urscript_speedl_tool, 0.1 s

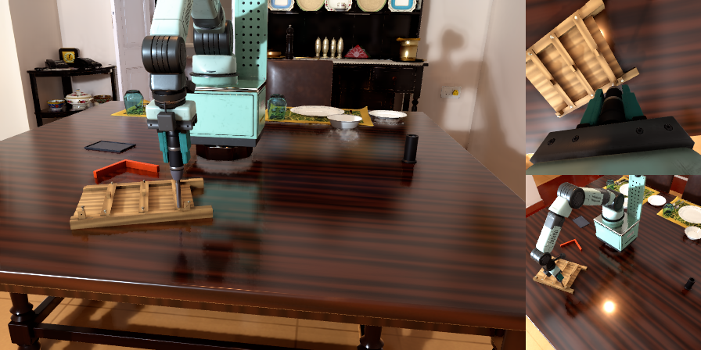R -187 281 930, 2 99 17, 99 0 -12, 32. Camera 429, 0 33 94, 100 -1 0

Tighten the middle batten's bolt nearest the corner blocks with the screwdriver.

speedl(in_tool([0.000, 0.000, 0.000, 0.00, 0.00, 0.00]), a=5)
rq_move(255)
